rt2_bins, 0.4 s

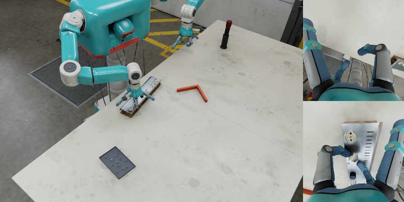R 456 -195 37, 0 0 -100, -88 48 0, 26, tips 0 -20 111, 96 0 109, 0 20 110, -96 0 109. L 338 289 139, 0 0 -100, 99 -12 0, 30, tips 0 22 111, 96 0 108, 0 -22 111, -93 0 112. Base. Camera 1307 -829 1091, -54 47 -70, 66 75 0

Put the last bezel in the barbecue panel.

0 128 128 128 128 128 128 215 128 129 127 122 128 133 128 126 126 134 128 133 128 128 128 128 128 128 195 128 128 128 128 128 128 128 128 128 128 128 128 128 128 128
